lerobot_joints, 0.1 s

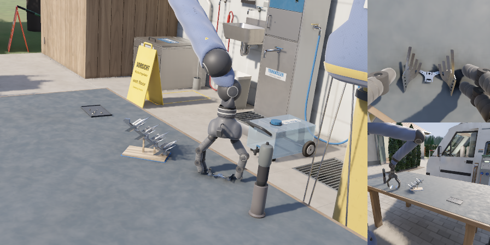R joints 79 61 -123 127 -50 -31 -147, 472 -315 27, 9 8 -99, 39 -92 -4, 104, tips 0 -64 177, 15 62 178, -15 62 178. Torso joints 825. Base. Camera 1582 558 657, -69 -65 -32, -71 70 8
{"j1.pos": 79.3, "j2.pos": 61.1, "j3.pos": -122.7, "j4.pos": 127.3, "j5.pos": -49.7, "j6.pos": -30.7, "j7.pos": -147.3, "grip.pos": 68, "thumb_x.pos": 0.0, "thumb_y.pos": -64.0, "thumb_z.pos": 176.6, "index_x.pos": 15.2, "index_y.pos": 62.0, "index_z.pos": 177.8, "middle_x.pos": -15.2, "middle_y.pos": 62.3, "middle_z.pos": 177.9, "t1.pos": 825.3, "forward.pos": 0.0, "left.pos": 0.0, "turn_left.pos": 0.0}

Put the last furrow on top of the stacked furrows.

{"j1.pos": 79.3, "j2.pos": 61.1, "j3.pos": -122.7, "j4.pos": 127.4, "j5.pos": -49.7, "j6.pos": -30.7, "j7.pos": -147.4, "grip.pos": 61, "thumb_x.pos": 0.0, "thumb_y.pos": -54.0, "thumb_z.pos": 176.6, "index_x.pos": 15.2, "index_y.pos": 55.0, "index_z.pos": 177.8, "middle_x.pos": -15.2, "middle_y.pos": 56.3, "middle_z.pos": 177.9, "t1.pos": 825.3, "forward.pos": 0.0, "left.pos": 0.0, "turn_left.pos": 0.0}
